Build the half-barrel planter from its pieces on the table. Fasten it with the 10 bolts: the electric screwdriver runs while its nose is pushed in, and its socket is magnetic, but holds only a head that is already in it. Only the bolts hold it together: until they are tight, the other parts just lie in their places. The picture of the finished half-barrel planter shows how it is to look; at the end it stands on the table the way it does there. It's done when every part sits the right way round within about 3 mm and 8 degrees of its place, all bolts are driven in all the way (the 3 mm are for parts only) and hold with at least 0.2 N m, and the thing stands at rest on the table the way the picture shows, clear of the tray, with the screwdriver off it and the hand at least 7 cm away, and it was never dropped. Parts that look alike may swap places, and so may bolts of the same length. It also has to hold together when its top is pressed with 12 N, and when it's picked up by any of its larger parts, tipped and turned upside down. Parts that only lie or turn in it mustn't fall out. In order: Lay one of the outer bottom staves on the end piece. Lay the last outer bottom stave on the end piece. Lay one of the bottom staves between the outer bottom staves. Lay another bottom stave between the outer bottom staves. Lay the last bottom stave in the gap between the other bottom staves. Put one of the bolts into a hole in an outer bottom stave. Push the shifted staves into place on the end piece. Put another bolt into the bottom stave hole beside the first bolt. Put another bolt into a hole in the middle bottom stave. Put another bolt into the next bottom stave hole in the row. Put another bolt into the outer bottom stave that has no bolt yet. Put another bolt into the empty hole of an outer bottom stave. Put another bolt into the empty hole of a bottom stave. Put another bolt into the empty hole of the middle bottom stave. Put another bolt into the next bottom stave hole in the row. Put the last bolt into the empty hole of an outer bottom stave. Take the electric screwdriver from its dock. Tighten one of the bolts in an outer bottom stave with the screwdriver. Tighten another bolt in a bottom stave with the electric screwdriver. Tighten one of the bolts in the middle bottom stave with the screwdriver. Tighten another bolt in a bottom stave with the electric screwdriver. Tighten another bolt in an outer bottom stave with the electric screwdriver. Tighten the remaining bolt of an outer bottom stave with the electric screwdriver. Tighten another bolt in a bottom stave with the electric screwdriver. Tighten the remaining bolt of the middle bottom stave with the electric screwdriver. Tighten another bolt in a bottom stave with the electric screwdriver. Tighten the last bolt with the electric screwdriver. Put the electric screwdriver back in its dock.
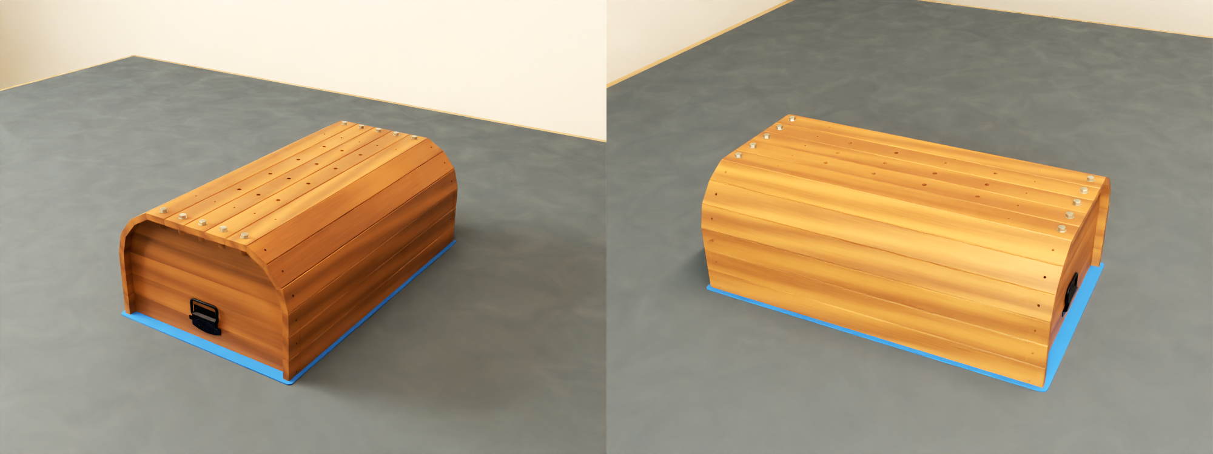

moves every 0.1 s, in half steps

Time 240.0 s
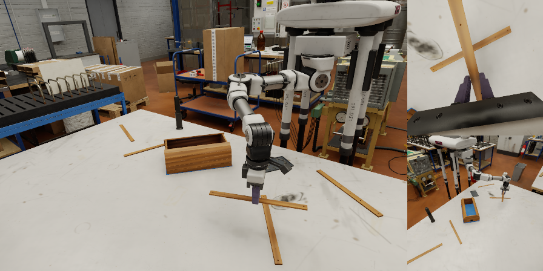C525 R533636416500600500465500406021e531565506

R454484574500550500500
R454484574500550500500
R452486575502552499500
R450488575502552499500
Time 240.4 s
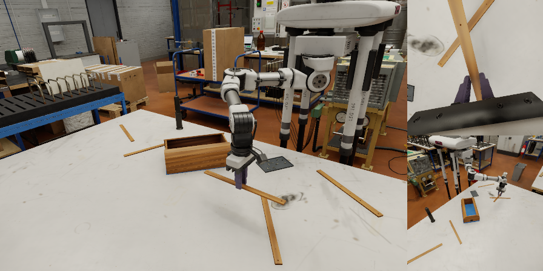C525 R523632431500600500433500425021e528562522

R452488575500550500500
R452488575500550500500
R454488574500552500500e503496565
R452490575500552500500
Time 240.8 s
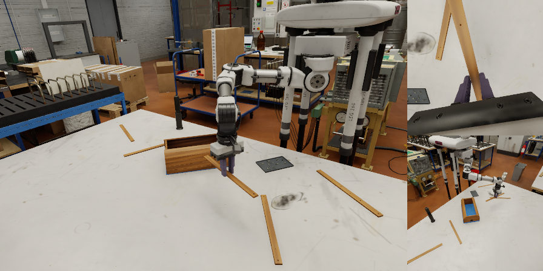C525 R512630447500600500411500454021e528560536

R451490573500550500500
R451486573500550500500
R452488575502552499500
R453490576502552499500
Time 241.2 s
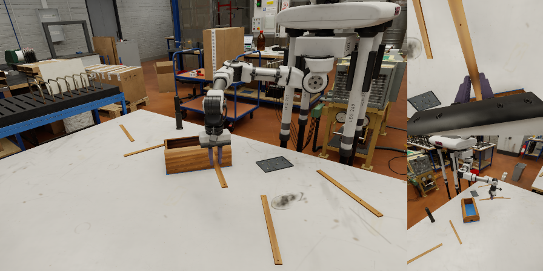C525 R502628462500600500401500490021e530558549

R452492575500550500500
R452492575500550500500
R454492574500552500500
R453492572502552499500
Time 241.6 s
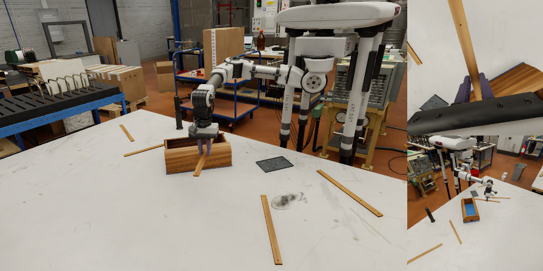C525 R492626478500600500404500526021e533557559

R451494573500550500500
R450494575501550502500
R452496575501552502500
R451496573500552500500
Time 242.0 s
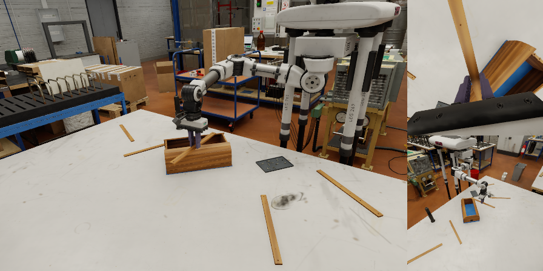C525 R482625493500600500420500559021e536556566

R451498573500552500500
R452498575500550500500
R454500574500550500500
R454502571500550500500
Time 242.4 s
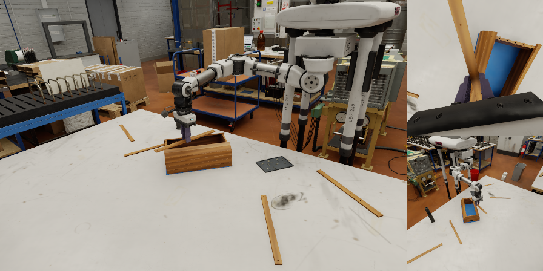C525 R472624509500600499446500584021e538556571

R455506568503548501500
R461510561503540501500
R467514552500534500500
R476512538500526500500
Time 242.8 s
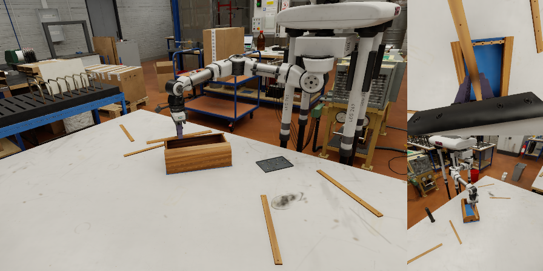C525 R464626522500600500474500597021e538557572

R484510526500518500500
R489506514501510502500
R492504511501506502500
R496502506500504500500
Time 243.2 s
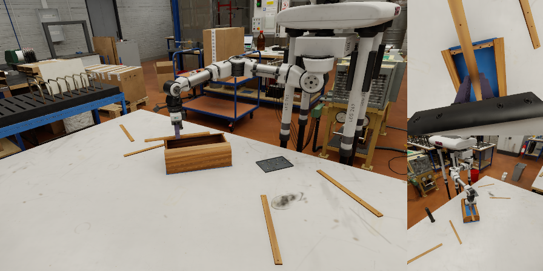C525 R461628526500600500483500599021e538558572

hold
R498500501
hold
R500500500
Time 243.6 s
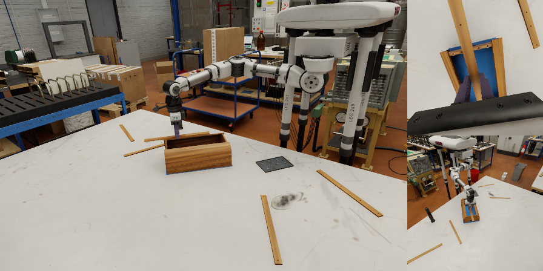C525 R461628526500600500484500599021e538558572

hold
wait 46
R512502501
R525508501
R548514503
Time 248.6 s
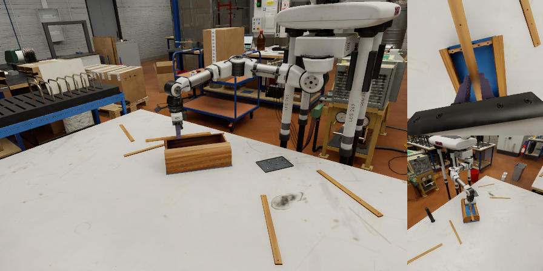C525 R463629526500600500484500599021e539558574

R569520504
R576520505
R570518502
R550518502
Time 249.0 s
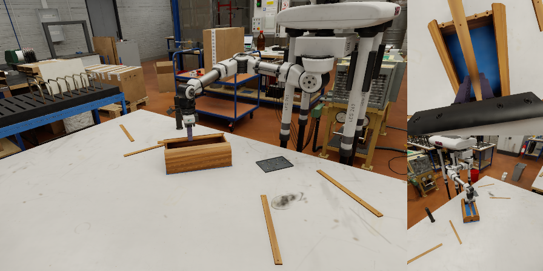C525 R477633527499600500484500599021e546556584

R530518501
R514518502
R506514499
R502510499
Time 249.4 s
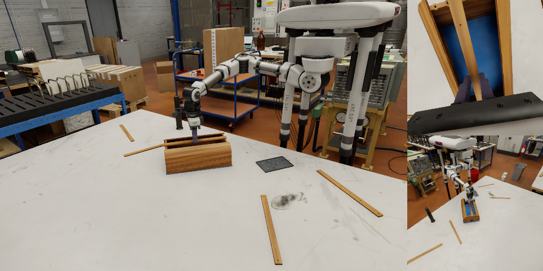C525 R482636527500600500484500599021e547557586

R500506500
hold
R500502500500502500507
hold
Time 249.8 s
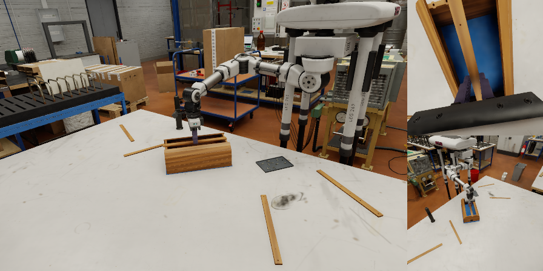C525 R482637527500600500485500599021e547558586

R500500500500500500500
hold
hold
hold
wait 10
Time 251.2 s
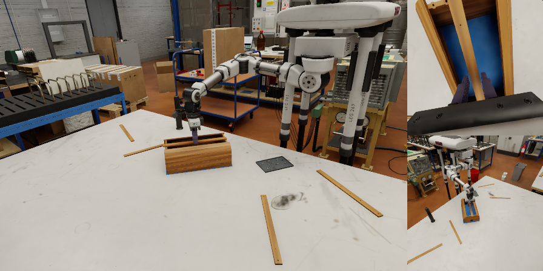C525 R482637527500600500485500599028e547558586

R500492500
R500480500
R500476500497500499500
R500484500493500499500
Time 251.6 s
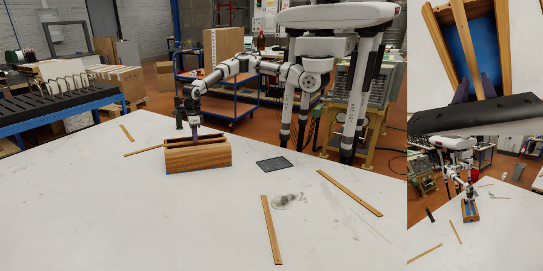C525 R482633527500600499485501599028e548556587

R499494503484500499500
R498500505474500497500
R498502505462500494500
R499502507452500492500
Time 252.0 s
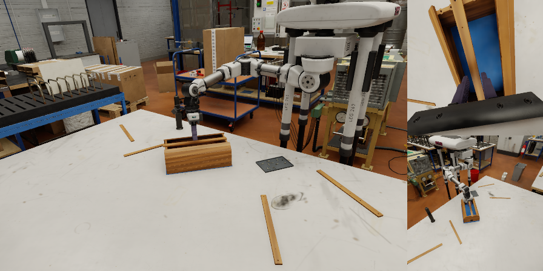C525 R481633528503597478485522596028e552562592

R499502507447500492500
R497502508445500491500
R497500508447500492500
R498498510447500492500
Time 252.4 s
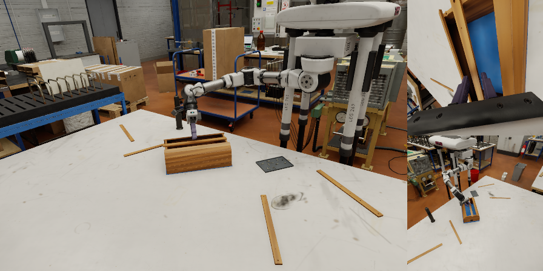C525 R481634530508582443487557581028e558578599

R499498507454500493500
R499498507462500494500
R501500502471500496500
R503506496479500497500
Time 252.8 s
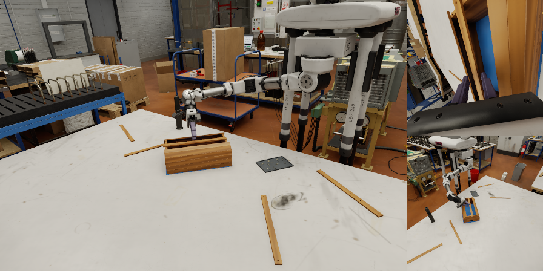C525 R481633531511565424490576564028e562590599

R503512488488500497500
R503518479
R502518477
R503514483
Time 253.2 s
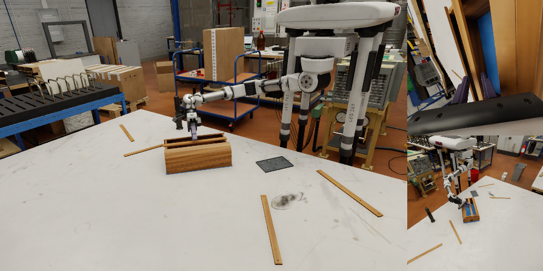C525 R482637527512562422491579561028e562594598

R502508490
R501504493500500500494
hold
hold
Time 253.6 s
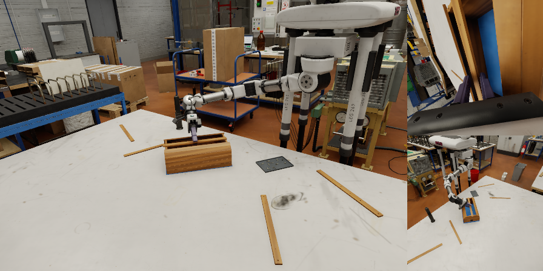C525 R482638526512562422491579561022e561594597

R500500500500500500494
hold
R500500500500500500494
hold
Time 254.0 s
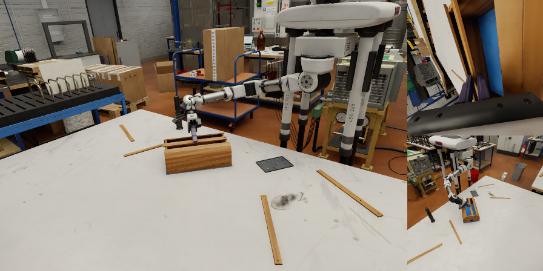C525 R482637525512561422490579561011e561594597

R499502503500500500497
hold
R500506500502500499497
hold
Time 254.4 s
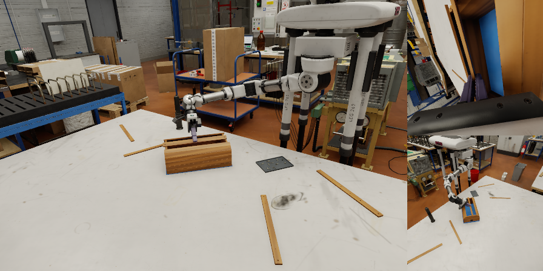C525 R482637526512561422490579560005e561594597

hold
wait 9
R500506500
R500494500
R501478502
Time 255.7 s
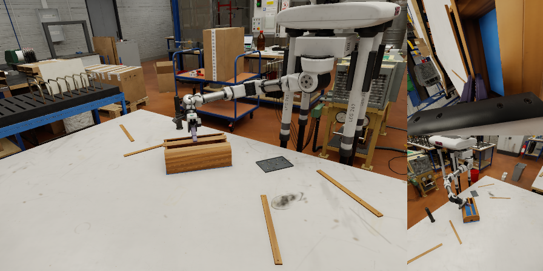C525 R482636526512562422491579561005e561594597

R499470503507500501500
R500476504512500503500
R500488504524500504500
R498496510538500506500
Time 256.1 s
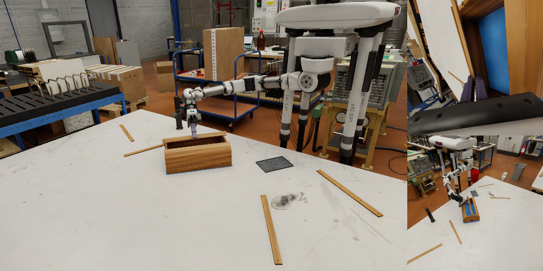C525 R482632527511571430489570570005e561588599

R497498512548500508500
R498498514555500509500
R498496514557500508500
R497494517558500510500
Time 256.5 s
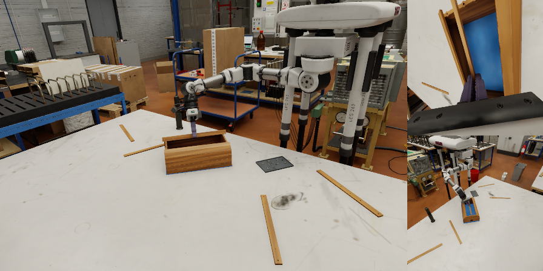C525 R481631530506593463486538592005e557570597

R498494519558500510500
R497494517557500508500
R497498517559500507500
R496504520560500509500
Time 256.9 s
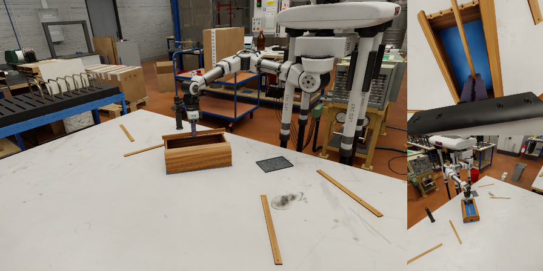C525 R481630533500600503485497599005e550554589

R498508519558500510500
R498510519557500508500
R498512519557500508500
R497512517557500508500
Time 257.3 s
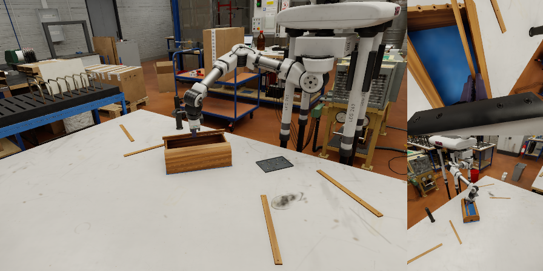C525 R480632537493590543486457589005e542546575

R496508515553500508500
R497506512546500507500
R498506510536500505500
R499504507527500505500
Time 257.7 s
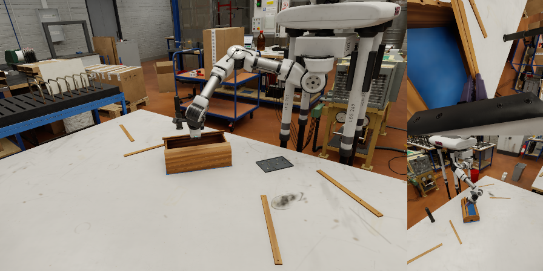C525 R479633540490573568489432572005e536546562

R500506504517500503500
R501510502
R500512500
R500508500
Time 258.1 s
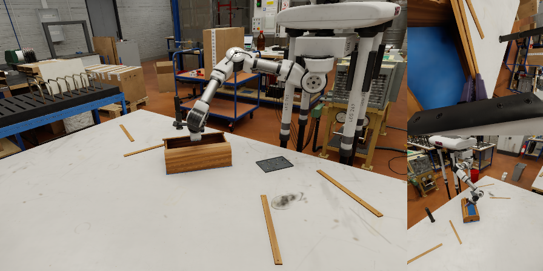C525 R479635540489569571489428568005e534548558

R500504500
R500502500500500500515
R501500502
R499500503
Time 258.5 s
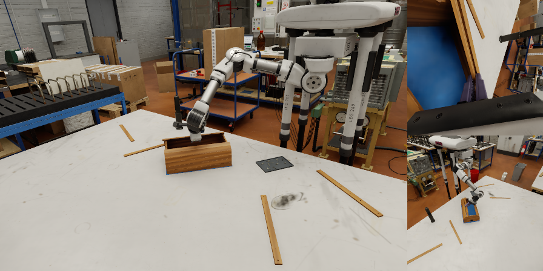C525 R479636540489569571489428568005e534548558

R500500504
R500500504500500500529
hold
hold
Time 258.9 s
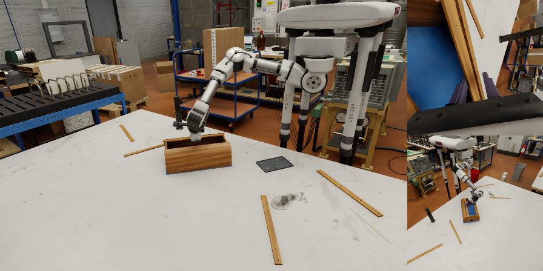C525 R479636541489569571489428568034e534548559

R501494493
R503484483
R503480479496500500500e503494501
R503482483491500500500
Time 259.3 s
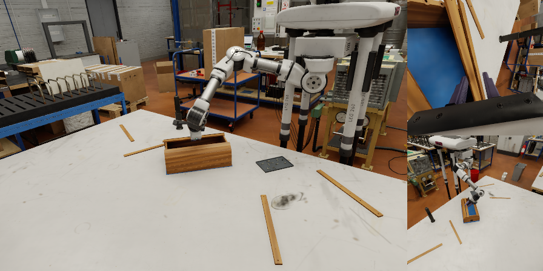C525 R480633538489571570489429570034e535547558

R502490490480500496500
R500494496471500494494
R500498500457500494500
R500498500447500492500
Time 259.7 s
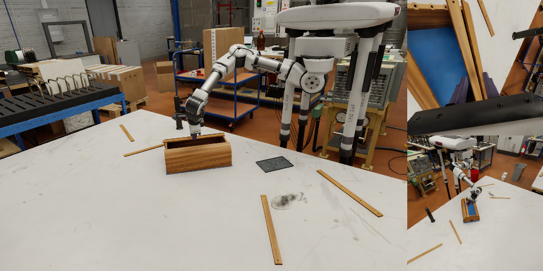C525 R480632537492585551487448584028e538545567

R500498500445500491500
R501498497445500491494
R501498497447500492500
R499498498454500493494
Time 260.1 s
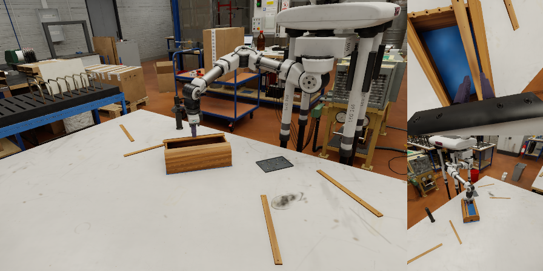C525 R480631537497599516485484598016e547549583

R500500496466500494500
R503504492476500496494
R507514483486500498500
R509524473493500499497
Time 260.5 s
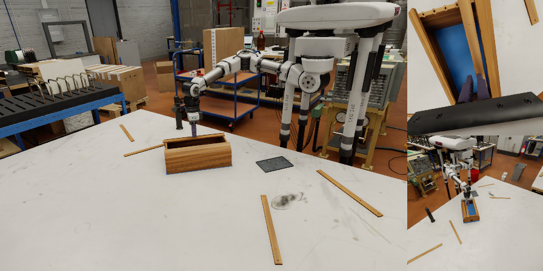C525 R481633534500600500485500599005e550554589

R508530476
R502532490500500500497
R500522504
R498510514
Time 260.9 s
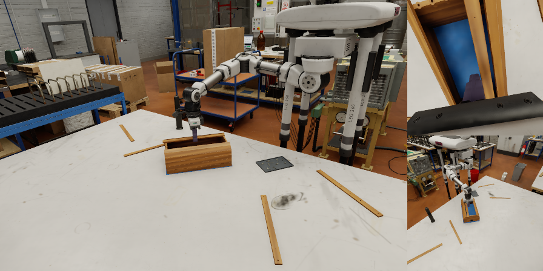C525 R481638533500600500485500599000e549557588

R500500513
R500500509
hold
R499500503
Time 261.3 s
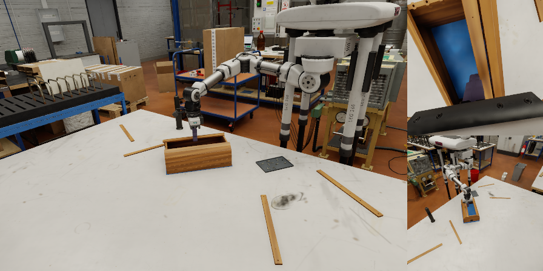C525 R481638534500600500485500599000e550557589

hold
hold
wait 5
R501500502
R499500503
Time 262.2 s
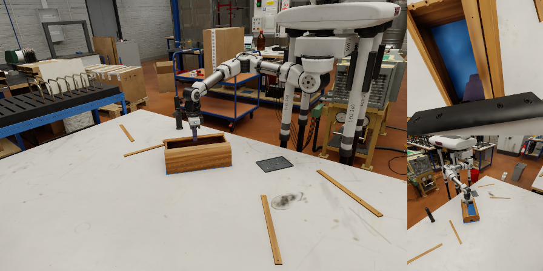C525 R481638534500600500485500599000e550557589

R500500504
hold
R499500503
hold
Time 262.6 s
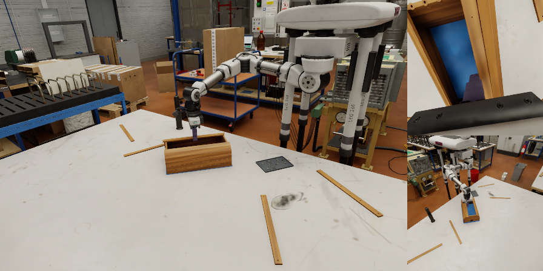C525 R481638535500600500485500599000e550557589

R499500503
hold
hold
R499500503
R500500504
hold
R500500500
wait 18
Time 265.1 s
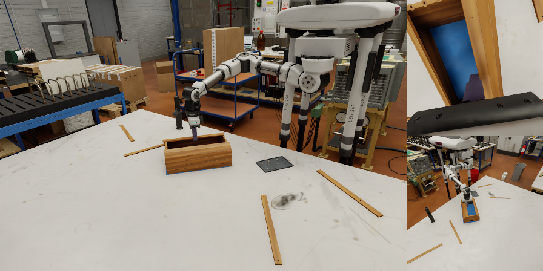C525 R481638535500600500485500599000e550557589

hold
hold
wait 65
R500498500
R501486497
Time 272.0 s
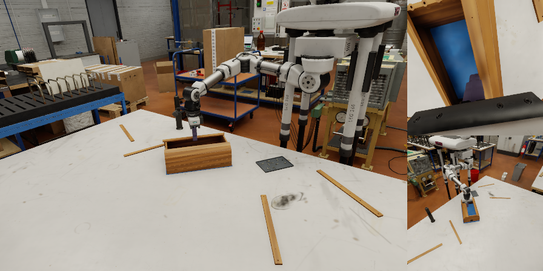C525 R481638535500600500485500599000e550557589

R502472495500500500540
R503462492500496500540
R506460490498490501540
R512468483496478502540
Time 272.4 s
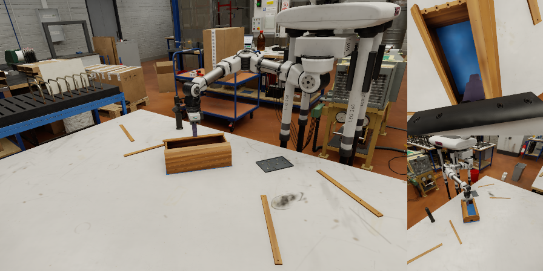C525 R482631534500600500482500598000e551553590

R518478478496466502540
R523486469496454500540
R526490463494446501529
R529496459493442503500
